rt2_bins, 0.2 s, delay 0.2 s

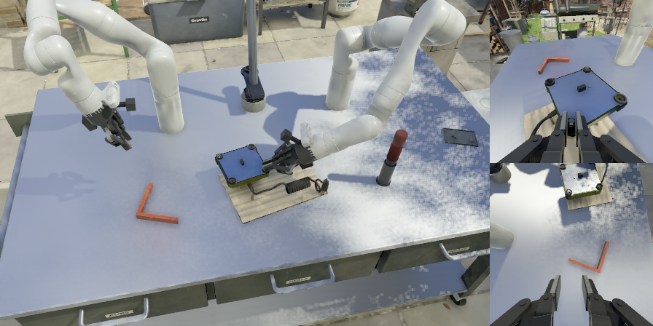R 360 -457 241, -1 35 -94, 100 0 -1, 31. L 435 -42 126, -21 -82 -54, -96 26 -2, 11. Camera 1248 -285 1064, -66 13 -74, 20 98 0

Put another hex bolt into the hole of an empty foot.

0 128 128 128 128 128 128 162 128 128 128 128 128 128 190
